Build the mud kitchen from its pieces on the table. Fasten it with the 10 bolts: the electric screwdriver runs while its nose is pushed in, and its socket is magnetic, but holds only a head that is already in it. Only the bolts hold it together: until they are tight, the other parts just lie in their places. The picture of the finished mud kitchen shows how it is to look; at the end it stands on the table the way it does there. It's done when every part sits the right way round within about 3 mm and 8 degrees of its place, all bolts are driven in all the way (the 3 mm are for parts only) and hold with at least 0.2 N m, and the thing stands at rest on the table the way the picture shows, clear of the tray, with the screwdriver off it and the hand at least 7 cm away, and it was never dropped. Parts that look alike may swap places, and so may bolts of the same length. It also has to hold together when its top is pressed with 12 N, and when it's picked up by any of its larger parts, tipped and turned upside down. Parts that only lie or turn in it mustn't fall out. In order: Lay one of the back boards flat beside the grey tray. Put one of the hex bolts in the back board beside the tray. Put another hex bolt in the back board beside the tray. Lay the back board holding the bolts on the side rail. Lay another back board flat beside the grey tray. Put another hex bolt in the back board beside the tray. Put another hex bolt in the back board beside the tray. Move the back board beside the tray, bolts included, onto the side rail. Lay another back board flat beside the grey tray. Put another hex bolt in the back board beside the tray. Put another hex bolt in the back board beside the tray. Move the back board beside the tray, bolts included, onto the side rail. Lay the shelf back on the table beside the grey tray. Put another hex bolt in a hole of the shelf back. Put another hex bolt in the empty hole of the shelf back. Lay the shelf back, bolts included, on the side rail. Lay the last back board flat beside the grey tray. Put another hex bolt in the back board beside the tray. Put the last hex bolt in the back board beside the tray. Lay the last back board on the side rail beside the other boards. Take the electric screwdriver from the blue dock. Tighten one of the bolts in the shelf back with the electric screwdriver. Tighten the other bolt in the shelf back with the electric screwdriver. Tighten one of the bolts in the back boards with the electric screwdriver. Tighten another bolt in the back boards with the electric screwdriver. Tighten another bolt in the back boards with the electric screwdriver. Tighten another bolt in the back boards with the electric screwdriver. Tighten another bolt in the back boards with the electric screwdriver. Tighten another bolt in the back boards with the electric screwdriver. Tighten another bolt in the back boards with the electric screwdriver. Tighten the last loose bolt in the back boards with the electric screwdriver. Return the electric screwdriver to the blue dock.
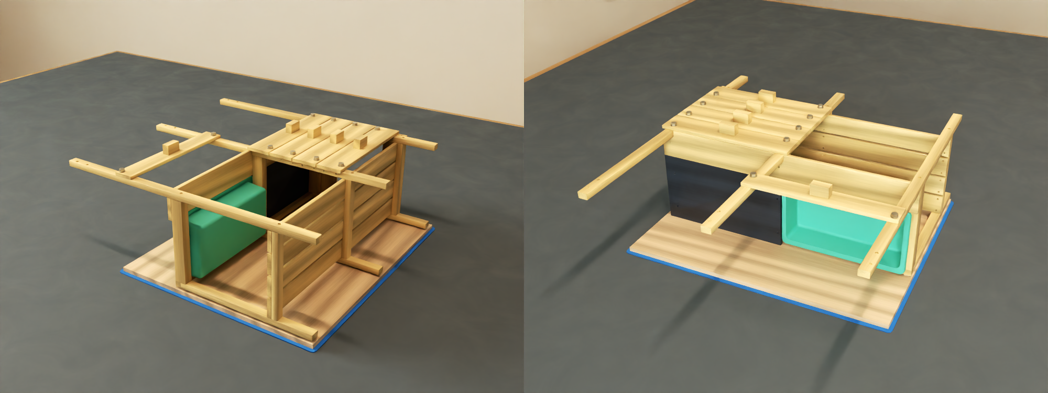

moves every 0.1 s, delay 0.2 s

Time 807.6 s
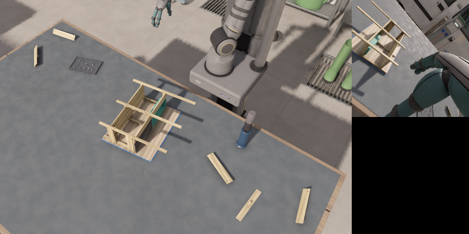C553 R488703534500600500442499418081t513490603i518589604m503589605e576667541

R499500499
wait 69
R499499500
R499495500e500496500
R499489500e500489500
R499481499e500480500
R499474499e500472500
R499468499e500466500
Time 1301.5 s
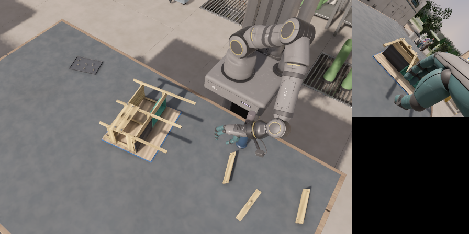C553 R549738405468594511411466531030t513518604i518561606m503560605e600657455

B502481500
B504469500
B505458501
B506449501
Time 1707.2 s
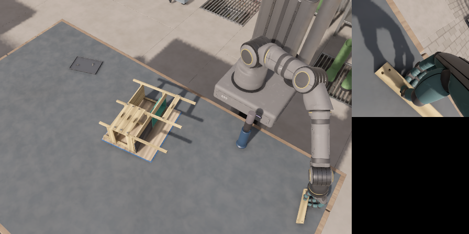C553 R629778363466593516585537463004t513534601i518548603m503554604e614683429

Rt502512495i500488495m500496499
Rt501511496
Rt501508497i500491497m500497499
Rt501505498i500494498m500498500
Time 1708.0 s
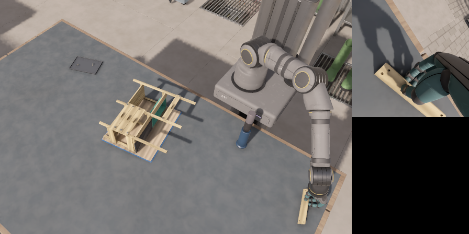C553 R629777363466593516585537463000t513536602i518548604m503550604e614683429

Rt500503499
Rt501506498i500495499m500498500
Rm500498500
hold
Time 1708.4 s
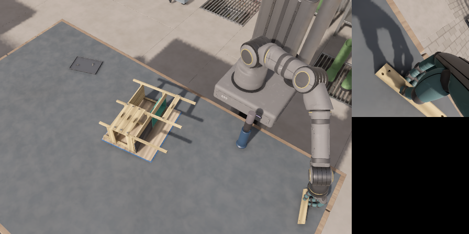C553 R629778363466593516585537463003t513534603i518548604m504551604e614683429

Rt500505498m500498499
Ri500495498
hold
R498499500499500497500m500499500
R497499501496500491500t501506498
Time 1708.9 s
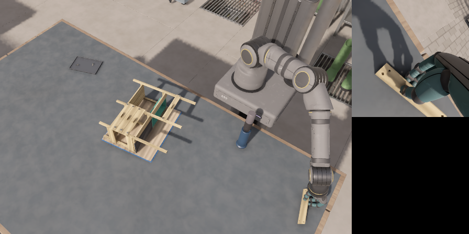C553 R629778363466593516585537463000t513535603i518547604m504549604e614683429

R495499502493500485500
R493499503491500482500e466479493
R493499503491500481500
R494499503491500481500
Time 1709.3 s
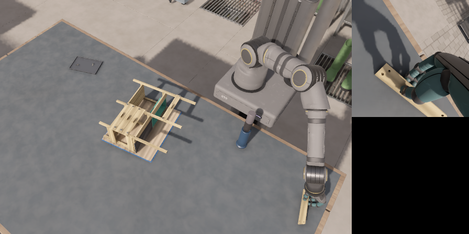C553 R629778363475596512588527461000t513535603i518547604m504549604e610679428

R494500503492500481500
R494500503492500481500
R494500503491500481500
R494501504491500481500i499495498
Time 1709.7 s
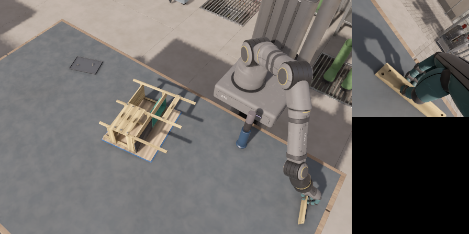C553 R628777364499600501591501460000t513535603i518547604m504549604e596674425

R494502504491500481500
R494503503491499480500
R494503503491500480500
R494504502491500480500m500499500
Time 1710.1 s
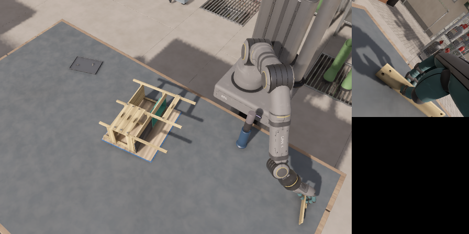C553 R627777364519598492589479460000t513535603i518547604m504549604e582676423

R494504502491500481500
R495504502491500481500
R496503503492500481500
R496504503491500481500
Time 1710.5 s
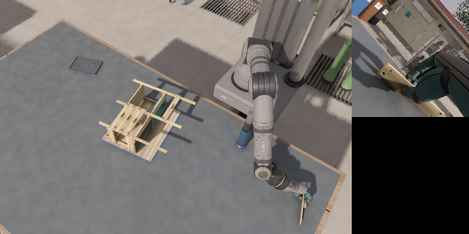C553 R625778365545587480580451465000t513535602i517547604m504549605e573684420

R497503502493500484500
R497502502495500490500
hold
Rt502506498
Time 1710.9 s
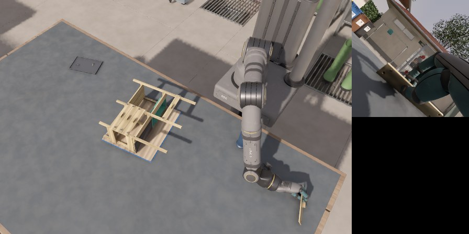C553 R624779365563572472566431471000t513535603i517547604m504549605e566694420

hold
hold
Rt501503499i500497499
Rt500501500i500499500m500499500
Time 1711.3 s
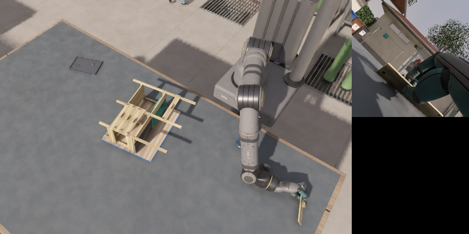C553 R624779365566569471563428472000t513535603i517547604m504549605e566696420

R498499501t500499500i500501500m500501500
R495499502
R492499503
R491499504m500501500
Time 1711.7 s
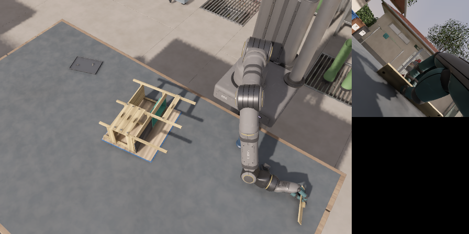C553 R624779365566569471563428472002t513534603i517548605m504549605e566696420

R491499504t500498500i500502500m500502500
R491499504m500502500
R491497503501500502500t500497500i500503500m500503500
R495492502504500507500t500495501i500503501m500503500
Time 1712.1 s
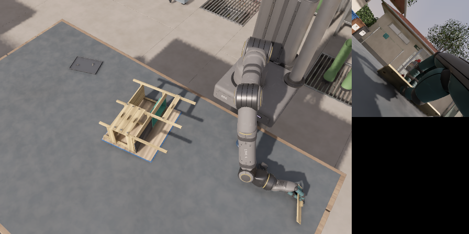C553 R621779366566569471563428472004t513533603i517549604m504551605e564696420

R498487501506500512500t500492501i500505501m500504500
R500485501507500515500t500492501
R500484500508500516500t500493501i500505500m500503500
R500484500508500516500t500495501i500504500m500503500
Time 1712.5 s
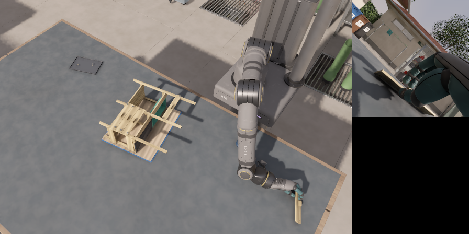C553 R619777367560575474569434469013t513528604i517553605m504554605e565690421

R501484500508499516500t500496500i500504500m500504500
R501484500508499516500t500496500i500504500
R500486500506500514500
R500491500504500509500m500501500
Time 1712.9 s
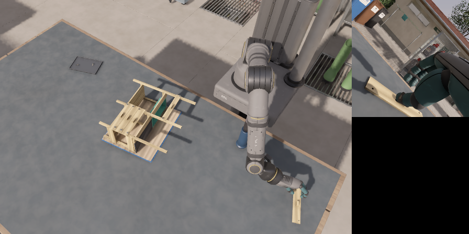C553 R619772368544588481580452464024t513521605i517558605m503558605e571676423

hold
hold
hold
hold
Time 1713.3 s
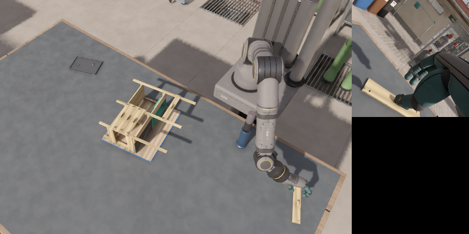C553 R619768368532594487586466462029t512518604i518561605m503560605e575669426

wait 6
Rt500499500i500501500
Rt500494501i499507501m500493496
Rt500484501i498517501m501482484
Rt500476500i496524499m501477467
Rt500477498i496520498m501484467
Ri498512497m501494475
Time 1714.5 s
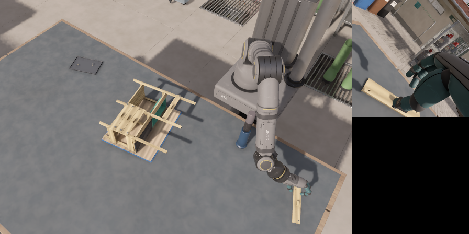C553 R619768368532594487586466462039t512509606i516573607m504547595e575670426

Ri499505498m501500489
Rm500500495
Rm500500498
hold
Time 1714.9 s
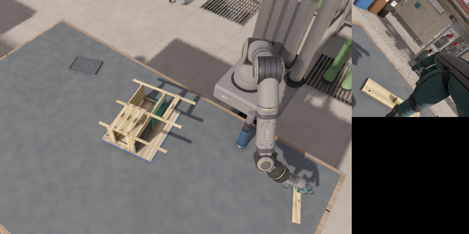C553 R619768368532594487586466462060t512490603i513589603m505537564e575670426

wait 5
R500500501499502500500t500505501i499490499
R500502502499505500500t501509500i500482490
R502504503499509500500t501512496i500483488
R504506504498513500500t500513489i500489490
R506507504498516501500t500511487i501490495
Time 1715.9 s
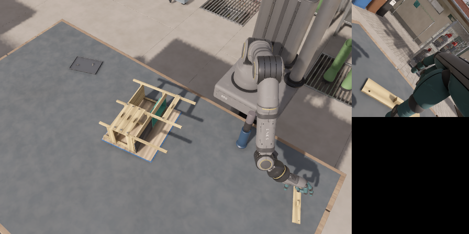C553 R619769368531594485585465460051t512494604i513578602m505537563e575669426

R504507504499517501500t500510490i501490499
R504505504500517502500t500510495i501489500
R503504504501517502500t501510498i501495500
R503503503501518502500t502512500i501495500
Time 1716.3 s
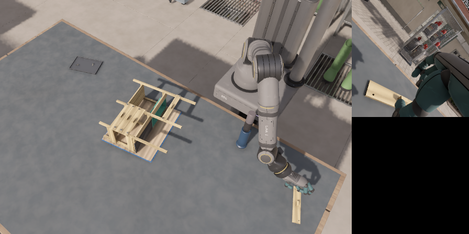C553 R621771369527594478577465446028t513510592i514563591m505537563e575668427

R503502502502519501500t501509500
R502500501503520501500t499498500i500496499m500500499
R502499501503520502500t499502498i501491496m500500497
R501498500504520502500t500505497i501490495
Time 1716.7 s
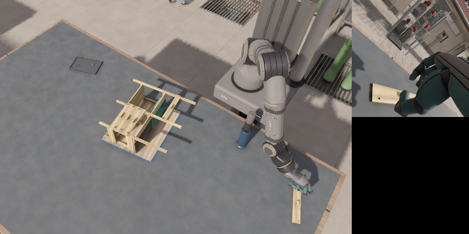C553 R622773370520595474563468430011t514522591i515556592m505537563e580666428

R501497499504520502500t501509497i502491496m500500497
R500496498504520501500t501499501i499508503m500500502
R499496498504519501500m500500502
R498495498504519501500t500495502
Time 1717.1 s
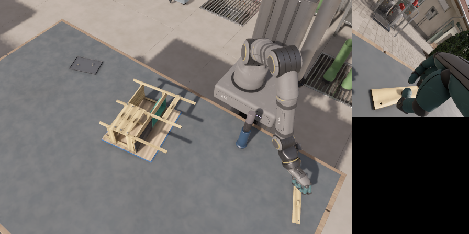C553 R622773370511596475544473414002t514526588i516546587m505536559e588663430

R498495498504518501500i499504501m500500501
R497494498504518500500t499498500i499502500m500500501
R497494497504518500500t500499500
R496494497504517499500t500498500i500501500
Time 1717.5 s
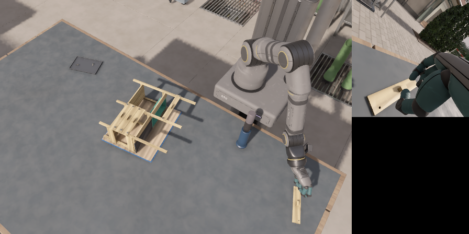C553 R622771369505598478523478405011t514523590i515556591m505536561e596661434

R496493496504517499500i500501500
R494492496504517499500i500501500
R495491496504517499500t500499500
R494490497505517499500t500499500i500501500
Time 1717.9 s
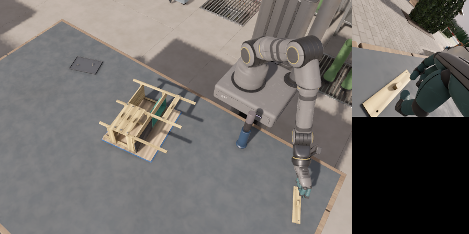C553 R621769369501599483501483401014t514521590i514558591m505536562e603659437

R495487497505517499500t500499500
R495484498505516499500t500499500i500501500
R494480498506516498500
R494480499507514498500
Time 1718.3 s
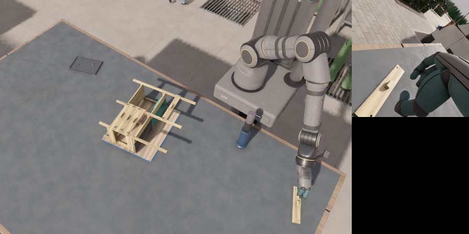C553 R619766367499599489480489403015t514520590i514559592m505536562e610659442

R495483500507512499500
R498489501506507499500
R499494501
hold
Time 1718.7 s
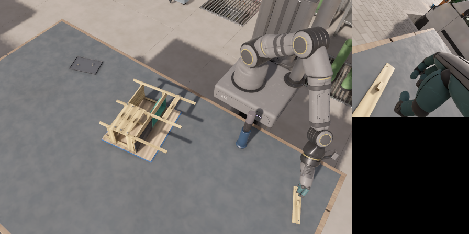C553 R618759367500600497462497407016t514519590i514559592m505536562e607656443

R499499500
hold
hold
hold
hold
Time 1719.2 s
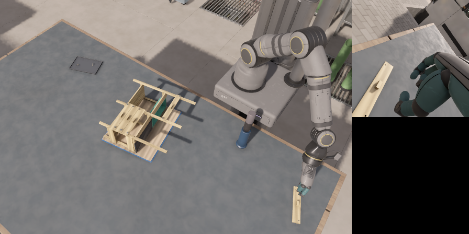C553 R618758367500600500460500408016t514519590i514559592m505536562e605655443

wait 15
R499502499
R501508496500499500500
R503517492500497501500
R505527489500494501500
R506533488500492500500e515526486
R505536489500491500500
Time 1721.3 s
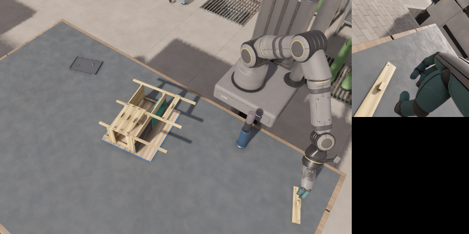C553 R619762366499600500462500408016t514519590i514559592m505536562e606657441

R504534491500491499500
R501529494499492499500
R499523497499495499500
R498517499
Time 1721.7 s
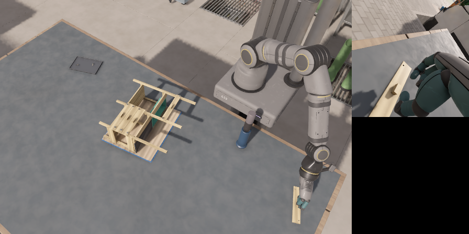C553 R621775361500600500472500404016t514519590i514559592m505536562e611667436

R498512499
R499508499
R499505500
R500504501
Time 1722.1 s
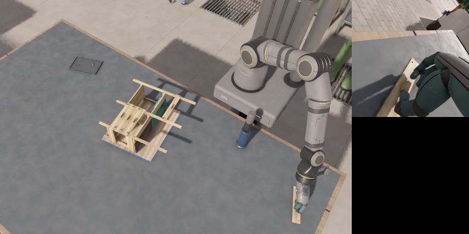C553 R620781361500600500475500403016t514519590i514559592m505536562e615673434

hold
R499501501
R498501500
hold
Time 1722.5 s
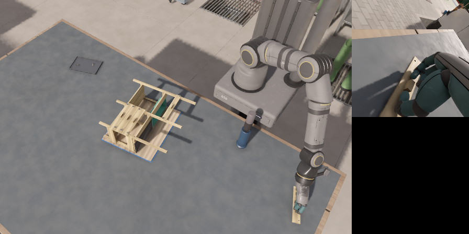C553 R621782361500600500475500403016t514519590i514559592m505536562e616674434

R499500500
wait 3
Ri499501500
hold
Ri499501501
Rt500501500i500500501
Ri500499500
Rt500504499i500496499m500500498
Rt500505499i501495499m500500497
Rt501505499i501495499
Rt501504499m500500497
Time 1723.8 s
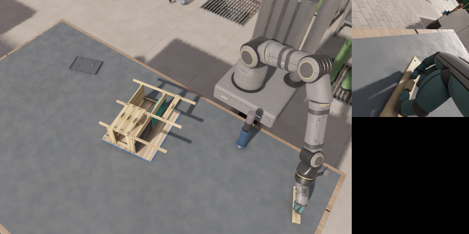C553 R621783361500600499475499403014t514521590i514558591m505536562e616674434

Ri500498499m500500497
Rt500503499i500498499
Rt500502500m500500497
Rt500503500i501496500
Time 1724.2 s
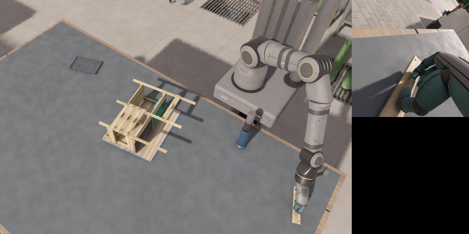C553 R621783361500600500475500403007t515526589i515554590m505537558e616675434

Rm500500498
Rt500504499m500500498
Ri500496498m500501498
Rt500505498i500495498
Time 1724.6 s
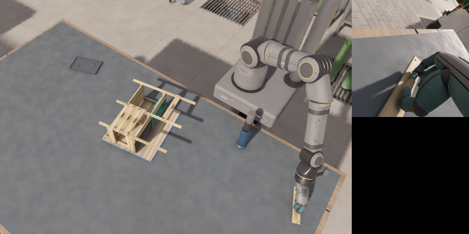C553 R620783361500600499475500403006t515526590i515553591m505537554e616674434

Rm500501499
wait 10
R499499501
R499496501
R499492501
R498486500
R499481500
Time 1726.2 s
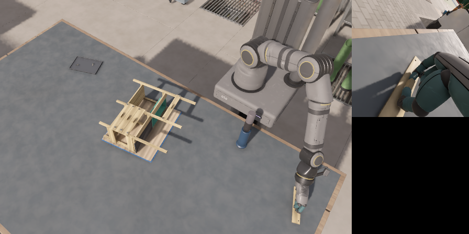C553 R621783361500600500475500403006t515527590i515553591m505538553e616674435

R500473501
R500465501
R499455502
R498448501e475467514
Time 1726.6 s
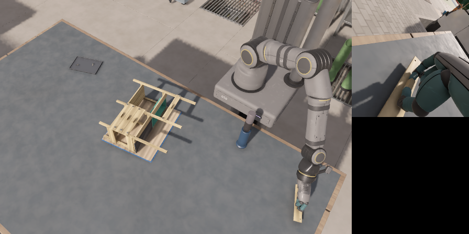C553 R620776361500600499475499403006t515527590i515553591m505538553e612669435

R498443501
R498441500
R499439499
R499439499
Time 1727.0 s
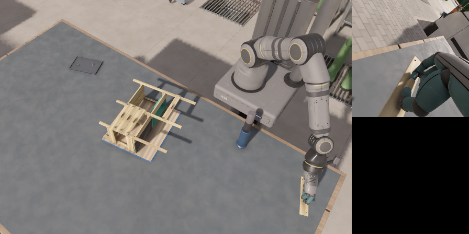C553 R620758361500600499475499403006t515527590i515553591m505538553e603657440

R499439499
R499439500
R500439501e490485520
R502443501
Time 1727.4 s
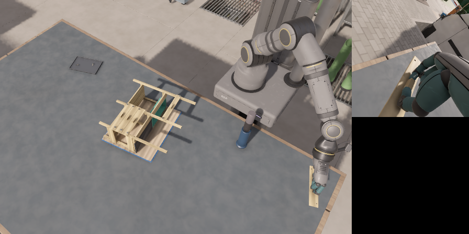C553 R620736361500600499475500403006t515527590i515553591m505538553e594648447

R502455501
R500469500
R499484499
hold
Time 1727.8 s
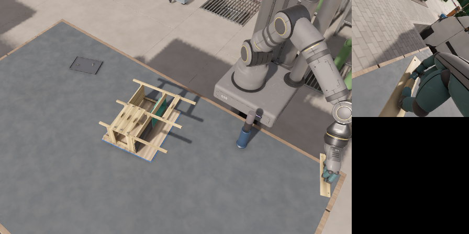C553 R621715362500600500475500403006t515527590i515553591m505538553e591644453

hold
hold
hold
B500499500
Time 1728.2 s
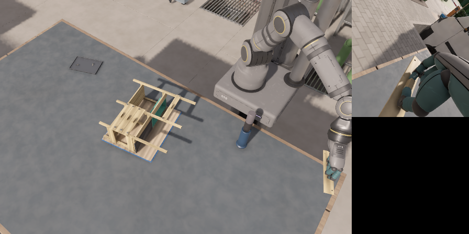C553 R621712361500600500475500403006t515527590i515553591m505538553e591643454

B500495500
Rt500504499 B499488500
B498480500
B497472500
B496464500
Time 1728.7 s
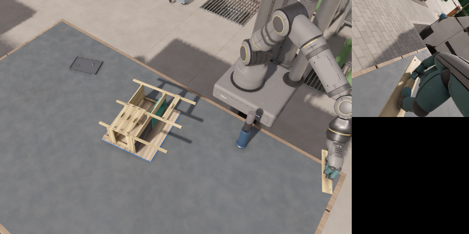C553 R620712362500600500475500403006t515527590i515553591m505538553e589643455

B495457500
B495451500
R499499501 B495446500
B494441501
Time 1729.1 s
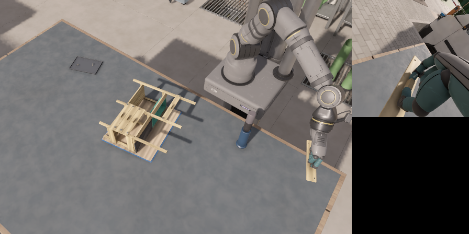C553 R609712373500600500475500403006t514527590i515553591m505538553e578643465

B493436501
B493432500
B493430500
B493428500
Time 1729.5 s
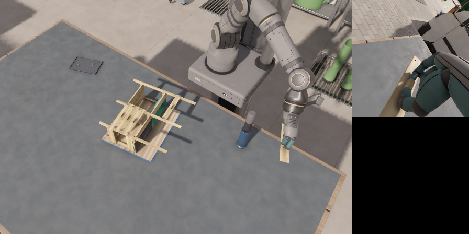C553 R593712387500600500475500403006t514527590i515553591m505538553e560643482

B493427500
B493427500
B493428500
B493430501
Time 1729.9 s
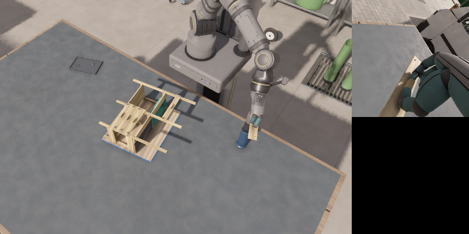C553 R568712410500600500475500403006t514527590i515553591m505538553e537643502

B493432501
B493435500
B494440500
B494445500
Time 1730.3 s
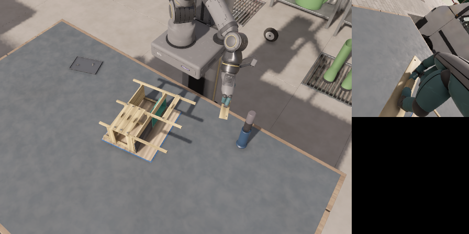C553 R548712427500600500476500403006t514527590i515553591m505538553e515643522

B495450500
B496456500
B496463500
B497471500
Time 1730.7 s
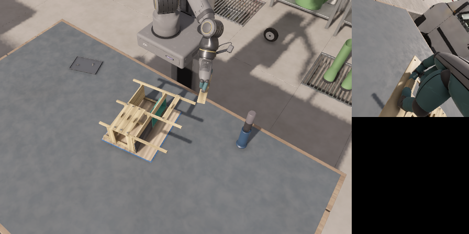C553 R528712446500600500476500403006t514527590i515553591m505538553e497643538

B498478500
B499486500
hold
hold
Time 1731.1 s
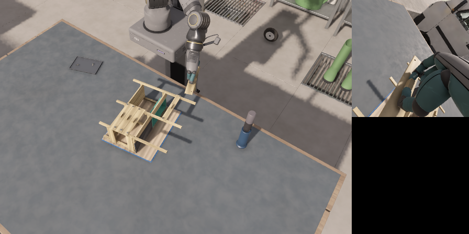C553 R518711455500600500476500403006t514527590i515553591m505538553e487643547

R500500499
hold
hold
Rt501505498
